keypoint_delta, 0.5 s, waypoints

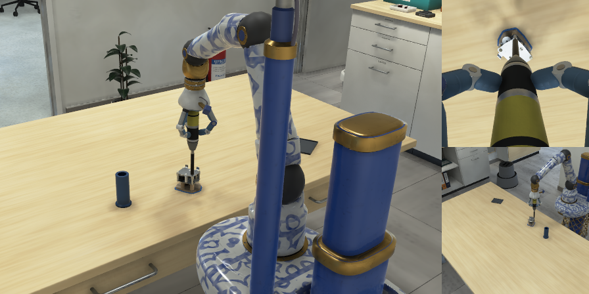R -62 688 1515, -3 100 3, -100 -3 8, 29, tips 0 -23 132, 23 12 132, -17 8 132. Base. Camera 884, 1 43 90, 100 -3 0

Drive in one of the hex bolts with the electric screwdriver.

R501502500485499502514500500t501517489i480486484m516493488 B500500500
